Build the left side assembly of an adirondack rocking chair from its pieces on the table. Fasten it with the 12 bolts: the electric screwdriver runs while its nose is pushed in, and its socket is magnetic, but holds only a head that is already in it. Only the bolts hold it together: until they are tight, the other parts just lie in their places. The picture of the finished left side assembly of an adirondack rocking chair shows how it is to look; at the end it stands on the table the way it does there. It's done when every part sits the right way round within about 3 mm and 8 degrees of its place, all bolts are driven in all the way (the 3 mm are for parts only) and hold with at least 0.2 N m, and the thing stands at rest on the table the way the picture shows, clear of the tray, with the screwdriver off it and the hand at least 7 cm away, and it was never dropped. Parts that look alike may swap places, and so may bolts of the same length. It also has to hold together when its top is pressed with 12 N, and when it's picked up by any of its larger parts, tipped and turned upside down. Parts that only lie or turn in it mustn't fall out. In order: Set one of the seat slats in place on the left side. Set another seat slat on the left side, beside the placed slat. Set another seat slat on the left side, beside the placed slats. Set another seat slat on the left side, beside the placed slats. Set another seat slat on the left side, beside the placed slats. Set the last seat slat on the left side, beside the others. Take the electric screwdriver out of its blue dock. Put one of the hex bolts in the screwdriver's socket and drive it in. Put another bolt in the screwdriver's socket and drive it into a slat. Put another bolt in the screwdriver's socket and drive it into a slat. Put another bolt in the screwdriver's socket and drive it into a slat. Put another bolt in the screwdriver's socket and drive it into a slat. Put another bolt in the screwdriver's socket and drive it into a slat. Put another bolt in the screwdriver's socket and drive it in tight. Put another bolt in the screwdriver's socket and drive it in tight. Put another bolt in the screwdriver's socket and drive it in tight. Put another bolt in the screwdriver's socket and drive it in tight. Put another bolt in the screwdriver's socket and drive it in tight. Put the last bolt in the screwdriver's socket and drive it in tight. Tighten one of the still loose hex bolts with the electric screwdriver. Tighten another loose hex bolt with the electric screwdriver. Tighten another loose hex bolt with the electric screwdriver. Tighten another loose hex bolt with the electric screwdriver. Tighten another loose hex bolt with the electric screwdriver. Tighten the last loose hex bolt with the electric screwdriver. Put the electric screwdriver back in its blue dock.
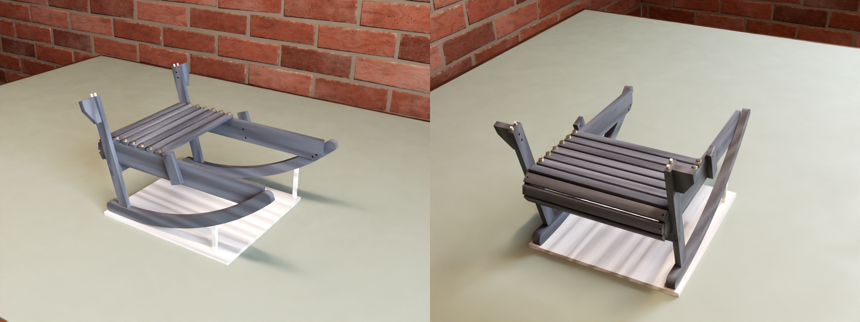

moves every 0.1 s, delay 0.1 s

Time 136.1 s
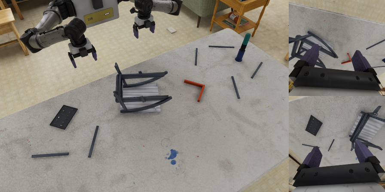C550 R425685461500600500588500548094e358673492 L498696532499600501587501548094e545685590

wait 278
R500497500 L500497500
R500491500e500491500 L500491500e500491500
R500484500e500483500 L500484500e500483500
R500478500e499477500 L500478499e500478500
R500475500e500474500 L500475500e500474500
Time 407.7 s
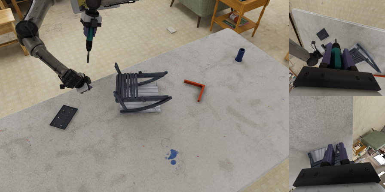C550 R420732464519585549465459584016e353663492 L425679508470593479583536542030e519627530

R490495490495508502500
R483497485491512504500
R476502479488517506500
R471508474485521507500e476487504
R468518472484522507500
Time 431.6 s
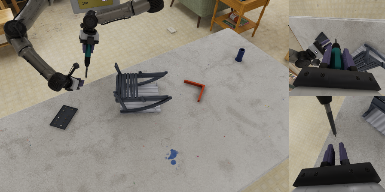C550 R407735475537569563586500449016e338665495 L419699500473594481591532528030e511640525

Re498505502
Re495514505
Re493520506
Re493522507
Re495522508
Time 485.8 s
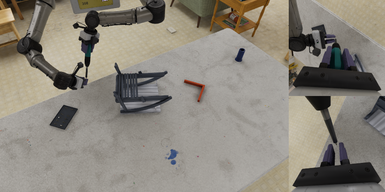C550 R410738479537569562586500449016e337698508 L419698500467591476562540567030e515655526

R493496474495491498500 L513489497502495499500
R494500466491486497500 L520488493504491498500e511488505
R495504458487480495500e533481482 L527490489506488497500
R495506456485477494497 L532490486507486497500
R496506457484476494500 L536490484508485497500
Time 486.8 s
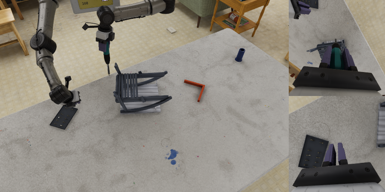C550 R403743443511589544594477525010e367683496 L450687489483598490526514596030e530645534

R491509482483474494500 L534492493509485500500
R489509487484475494500 L526498495507489500500
R488509490484476494497e471503503 L520502496505492500500
R488509495484475494500 L512505498503495500500
R488510500484474494500 L505506499501497500500
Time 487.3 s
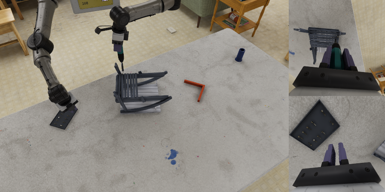C550 R398748435506598518568482572013e355684497 L466686486483599501503500600030e536645538

R488512502485476494500 L501505500
R489514503487480495500 L500502501
R492515502490485496500
R495515502493489497500 L501499500501500499500
R497513501496493498500
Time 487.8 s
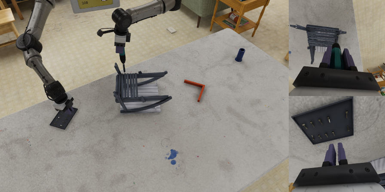C550 R393755436512599498534498594010e341689502 L466688486483599501502499600030e536646538

R498509500498497499503
R500505500
R501502500
R500500500500500500500
R500500500500500500503
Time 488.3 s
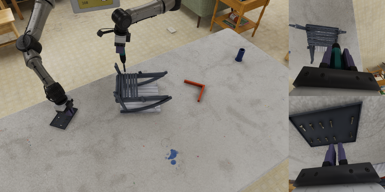C550 R392758436513599496530500595012e341691503 L467688486484599502502499600030e536646538

R500500500500500500497
hold
L500499499
hold
hold
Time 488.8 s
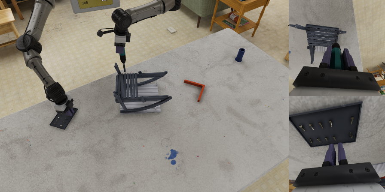C550 R392758436513599496530500596010e341691503 L466688485484599502502499600030e536646538

hold
hold
hold
R500500499500500500503
hold
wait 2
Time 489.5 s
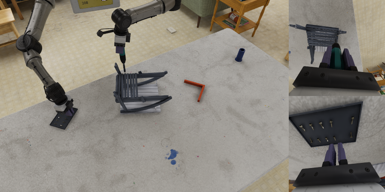C550 R392758436514599496530500596010e341691503 L466688485484599502502499600030e536646538

R500500500500500500503
R500500500500500500497
hold
hold
hold
hold
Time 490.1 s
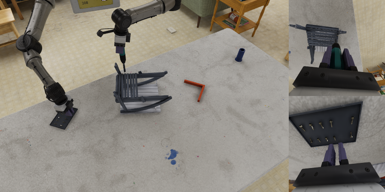C550 R392759436514599496530500596010e341691503 L466688485484599502502499600030e536646538

hold
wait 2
R500500500500500500503
hold
hold
R500499500500500500497
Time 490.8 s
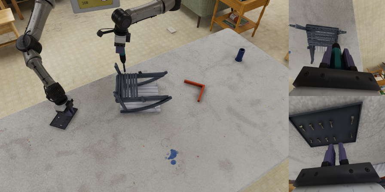C550 R392759436513599496530500596013e341691503 L466688485484599502502499600030e536646538

hold
hold
R500500499 L500499500
R500502499500500500497 L500500501
R501505499 L500503503
R501508500500499500500 L500506505
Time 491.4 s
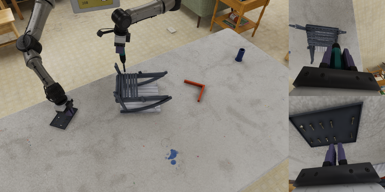C550 R392759436513599496530500596009e341691503 L466688486484599502502499600030e536646538

R501510500 L499507506
R500510499 L499506505
R500509499 L500504503
R500507500 L500503501
R500505500 L500502500
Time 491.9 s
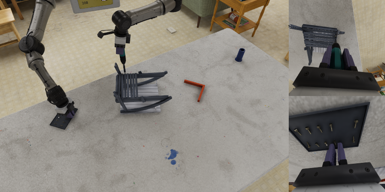C550 R392764436514599496529500596009e344693503 L466692488484599502502499600030e537648539

R500503499 L499501500
R500502499 L500501500
hold
hold
hold
R500502500
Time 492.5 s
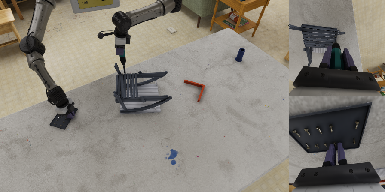C550 R392765436514599496529500596009e344693503 L466693488484599502502499600030e537648539

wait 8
R500502500500500500497
L500499499
R500501500
L500501499
R501501501500500500497 L500502500
L500502500
L500501500
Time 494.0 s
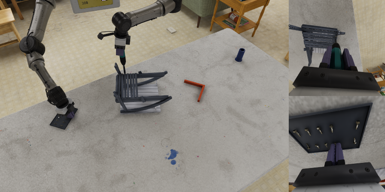C550 R392765435514599496529500596002e344693503 L466693488484599502502499600030e537649539

R501501501500500500507 L501501500
L501501500
hold
L500501500
hold
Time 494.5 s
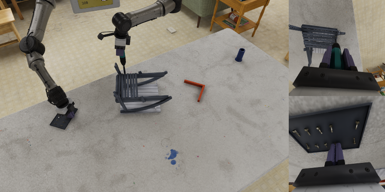C550 R392765436514599495529500596002e344693503 L466694488484599502502498600030e537649539

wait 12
L500500500
L500498500
L500497501
L501496501
hold
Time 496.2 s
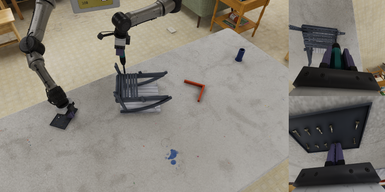C550 R392765436514599495529500596002e344693503 L466693488484599502502499600030e537649539

L501500500
L500502500
L500502500
hold
L501500501
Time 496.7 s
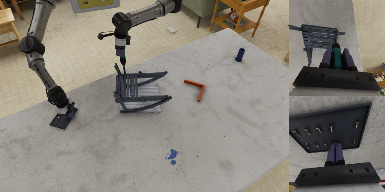C550 R392765436514599495529500596002e344693503 L466694488484599502502498600030e537649539

hold
L500499500
L500499499500500500500
hold
hold
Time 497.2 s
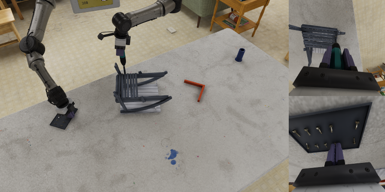C550 R392765436514599495529500596002e344693503 L466694488484599502502498600030e537649539

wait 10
L500500500
R500500500 L500501500
R500498500 L499502500
R500492501 L499504500
R500486503501502500500 L500505500
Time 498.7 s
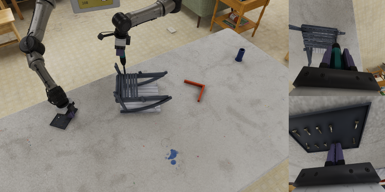C550 R393763436514599496529500596002e343693503 L466694488484599502502499600030e537649538

R500482510503506499500e485491499 L500505500
R502480519506510498500
R502481528509515497500
R503484534512519497500
R504488538514523497500
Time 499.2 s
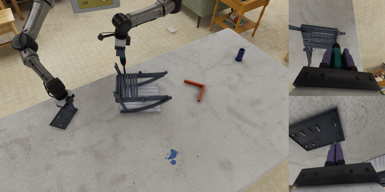C550 R394754447517598504550488586002e333690505 L466695488484599502502498600030e537649539

R505491541517526497500 L499504500
R506491541519528498500
R507491539520528500500
R509491535520527502500 L500504500
R510491531520526503500e495502504 L500504500499500501500
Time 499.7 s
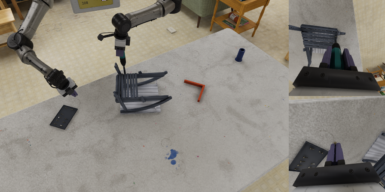C550 R397749468527593525583465542002e325693511 L466695488484599502502498600030e537650538

R511491526521526504500
R512490521522526506500
R513490516522524507500 L500502500
R513491511521522508500 L500500500
R513491508521521509500 L500500500
